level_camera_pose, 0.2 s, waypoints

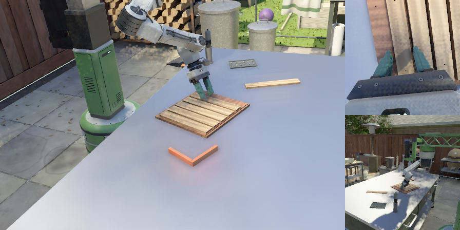R 78 757 1482, 31 86 -40, -67 -9 -73, 50. Base. Camera 1559, -5 50 87, 99 10 0
R520689620531586460433491427050 B500500500

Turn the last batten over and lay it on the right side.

R520687620531586460433491427050
